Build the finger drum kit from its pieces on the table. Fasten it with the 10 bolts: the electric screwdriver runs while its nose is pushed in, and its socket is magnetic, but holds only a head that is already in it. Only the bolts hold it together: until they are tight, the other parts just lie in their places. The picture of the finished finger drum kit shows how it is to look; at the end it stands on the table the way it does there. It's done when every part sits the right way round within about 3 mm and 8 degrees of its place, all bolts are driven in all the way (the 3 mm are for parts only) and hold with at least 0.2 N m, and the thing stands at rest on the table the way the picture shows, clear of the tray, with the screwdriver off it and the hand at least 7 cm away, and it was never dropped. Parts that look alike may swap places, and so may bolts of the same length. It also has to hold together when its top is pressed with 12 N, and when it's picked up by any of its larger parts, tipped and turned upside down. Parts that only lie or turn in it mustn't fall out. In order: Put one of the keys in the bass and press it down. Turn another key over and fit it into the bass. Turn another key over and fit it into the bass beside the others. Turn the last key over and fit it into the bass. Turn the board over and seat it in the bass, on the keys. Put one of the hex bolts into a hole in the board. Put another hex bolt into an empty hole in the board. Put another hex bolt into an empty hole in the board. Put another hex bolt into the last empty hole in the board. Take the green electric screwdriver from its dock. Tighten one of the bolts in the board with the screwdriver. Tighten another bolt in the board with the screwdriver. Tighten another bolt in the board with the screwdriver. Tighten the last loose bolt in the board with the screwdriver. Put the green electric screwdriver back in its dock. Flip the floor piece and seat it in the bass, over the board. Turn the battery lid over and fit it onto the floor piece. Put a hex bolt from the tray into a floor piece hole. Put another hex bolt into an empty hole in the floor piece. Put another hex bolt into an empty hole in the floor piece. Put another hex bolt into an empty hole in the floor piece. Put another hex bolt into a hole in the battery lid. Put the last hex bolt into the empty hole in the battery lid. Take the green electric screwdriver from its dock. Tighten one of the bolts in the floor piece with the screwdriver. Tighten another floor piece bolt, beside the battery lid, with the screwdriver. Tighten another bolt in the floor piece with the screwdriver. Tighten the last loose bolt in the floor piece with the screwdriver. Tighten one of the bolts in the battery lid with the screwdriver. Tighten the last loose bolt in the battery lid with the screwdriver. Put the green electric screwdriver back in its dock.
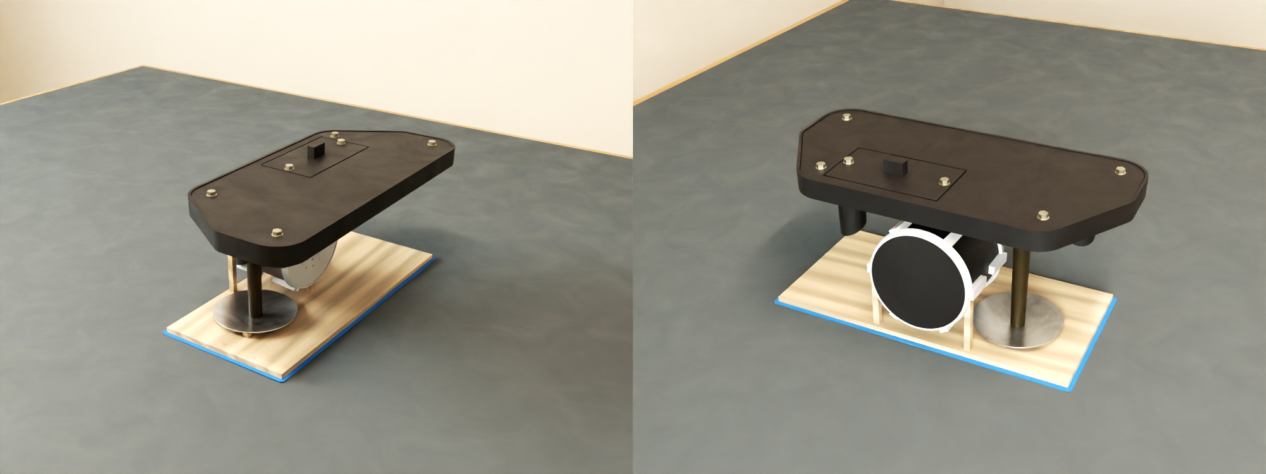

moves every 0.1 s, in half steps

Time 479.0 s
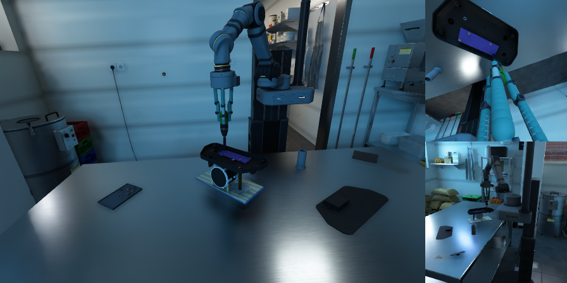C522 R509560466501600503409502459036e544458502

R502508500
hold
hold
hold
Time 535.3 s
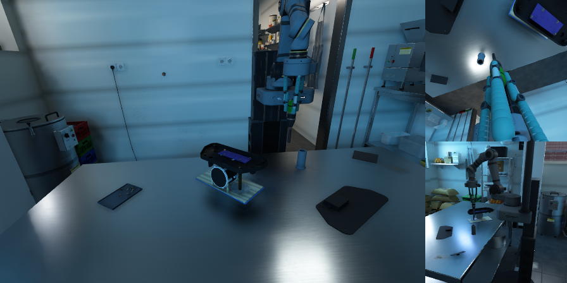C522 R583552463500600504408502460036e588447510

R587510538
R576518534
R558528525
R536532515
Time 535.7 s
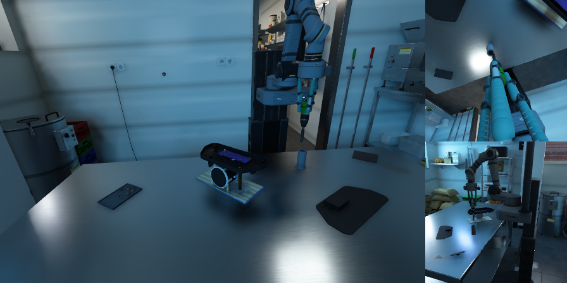C522 R600556470500600504409502460036e596447514

R515530505
R500522500
R498510500
hold
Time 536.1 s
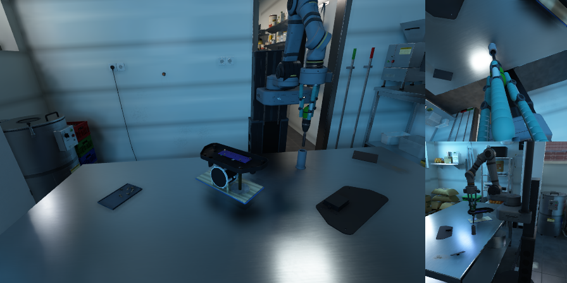C522 R601561471501600505408503460036e597447510

hold
hold
hold
hold
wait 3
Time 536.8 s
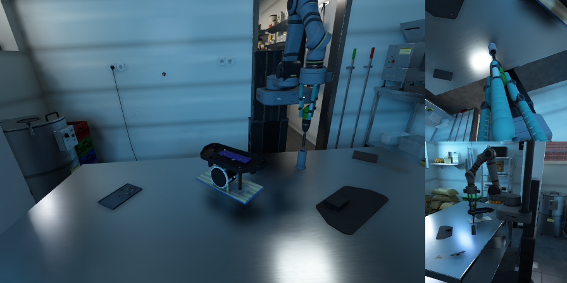C522 R601561471501600505409502460036e597447510

R500510498
R500524498
R500536500
R500542500
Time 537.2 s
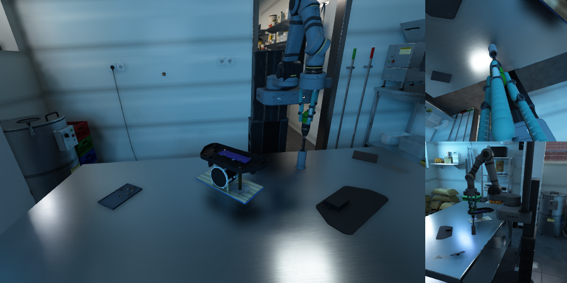C522 R601568471501600505409502460036e597448506

R498544500
R500544500
R500544500
R500544500
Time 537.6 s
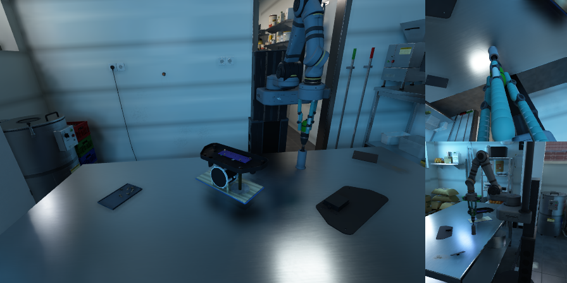C522 R601578470501600505409502460036e599451495

R500536500
R498526500
R498514502
hold
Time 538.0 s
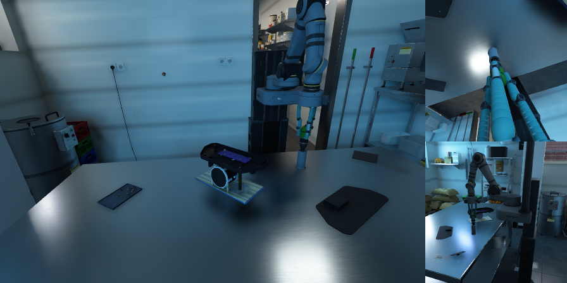C522 R601584471501600505409502460036e599455488

hold
hold
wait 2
R500502500
R500506500
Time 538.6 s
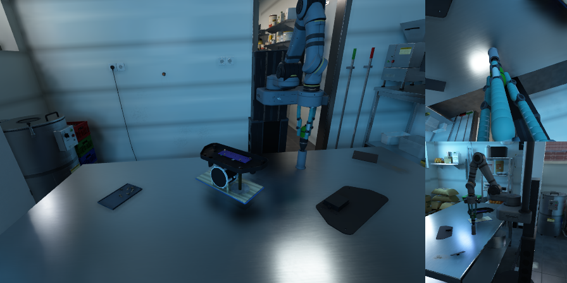C522 R601584471501600505409502460036e599455488

R500508500
R500508500
R500508500
R500508500
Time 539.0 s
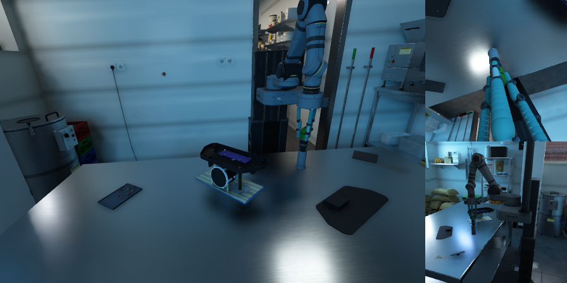C522 R601586470501600505409502460036e599456486

R500508502
R500508502
R500508500
R500498500
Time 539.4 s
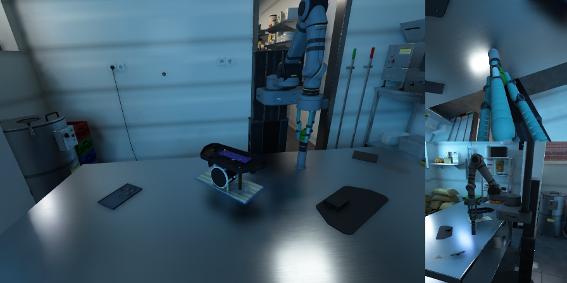C522 R601588471501600504409502460036e600457484

hold
hold
hold
hold
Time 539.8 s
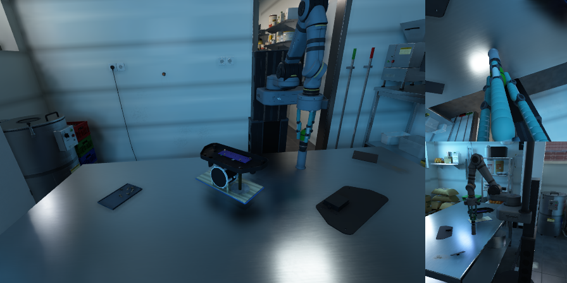C522 R601588470501600505409502460036e599457484

hold
hold
R500500500500500500514
R500500500500500500510
hold
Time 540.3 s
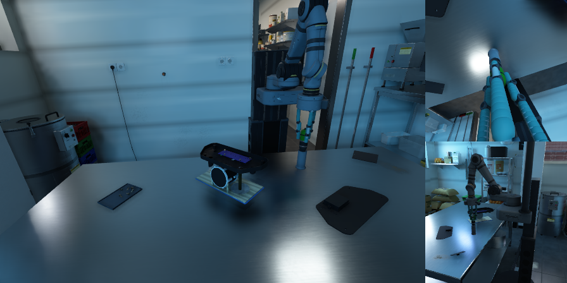C522 R601588471501600505409502460041e599457484

hold
R500500500500500500508
R500498500
R500494500
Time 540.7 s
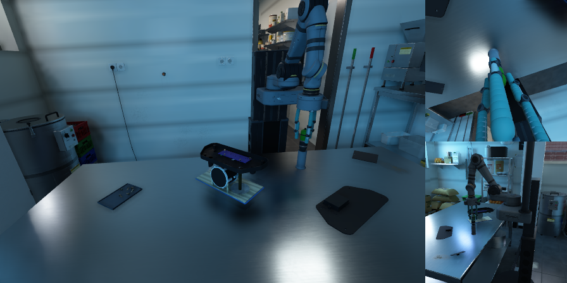C522 R601588470501600505409502460054e599457484

R500482500
R500466500
R498452502
R498442502
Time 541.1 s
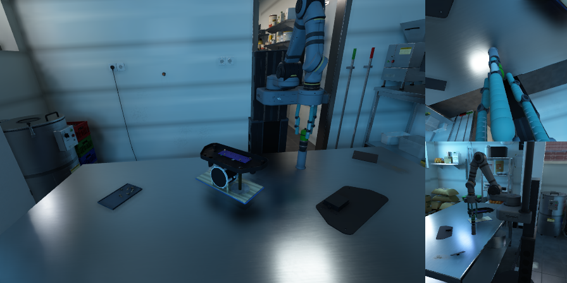C522 R601581471501600504409502460054e599453492

R500440502
R502446500
R500456500
R500466500
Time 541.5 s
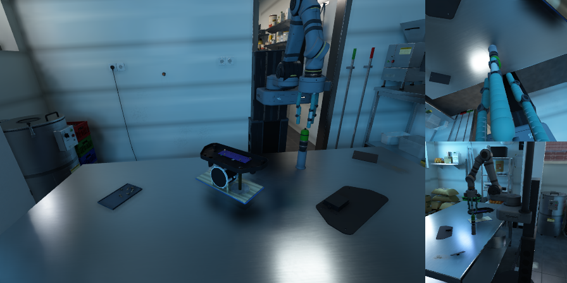C522 R601569471501600504409502460054e597448504

R500482500
hold
hold
hold
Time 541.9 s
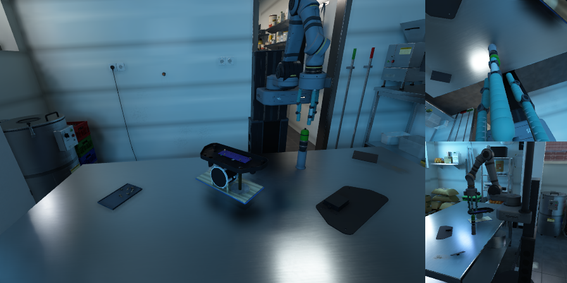C522 R601566471501600504409502460054e597448506

hold
hold
hold
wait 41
R500496500
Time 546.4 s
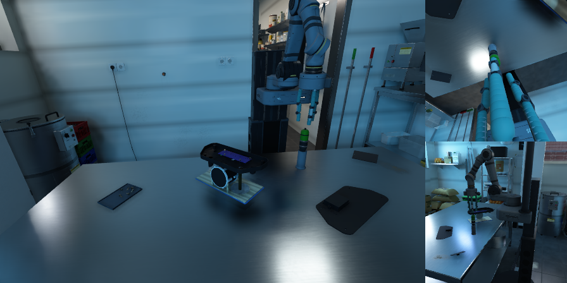C522 R601566471501600505409502460054e597448506

R499480496500504500500
R502470489500512500500
R507484464500526502500
R512510437500540502500
